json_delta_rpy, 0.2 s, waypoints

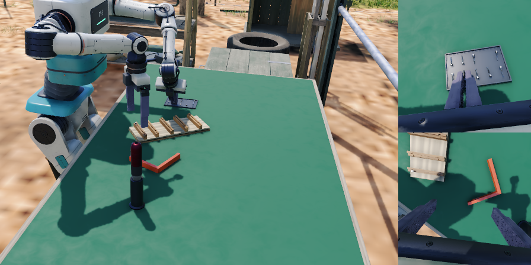R 378 -328 927, 0 0 -100, 57 -82 0, 128. L 428 147 781, 1 61 -79, 100 -2 0, 6. Base. Camera 729 -1654 1598, -9 88 -47, 99 13 6

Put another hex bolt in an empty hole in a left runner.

{"right": {"position": {"x": -0.2, "y": 0.0, "z": -0.1}}, "left": {"position": {"x": 0.6, "y": -0.9, "z": 15.1}, "rotation": {"roll": -2.8, "pitch": 0.2, "yaw": -1.7}, "grip": 0.00}}
